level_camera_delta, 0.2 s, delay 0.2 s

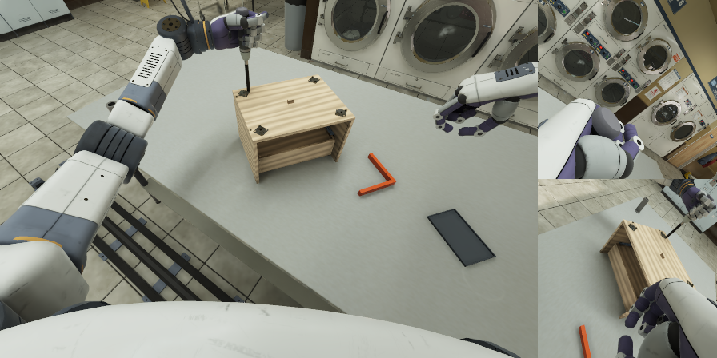R 365 300 327, 0 100 0, -91 0 42, 2, tips 18 34 107, 19 60 108, 6 44 74, -10 40 66, -21 39 59. L -2 212 590, 90 1 -44, -44 4 -89, 0, tips 34 -66 101, 20 -40 66, 6 -39 66, -9 -34 61, -22 -33 59. Base. Camera 593, 0 81 58, 100 0 0

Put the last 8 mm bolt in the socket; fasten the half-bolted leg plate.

R500500500500500500499t500500500i500500500m500500500r500500500l500500500 L500509499500500500500t499498499i500493492m500493491r499490492l500492491 B500500500
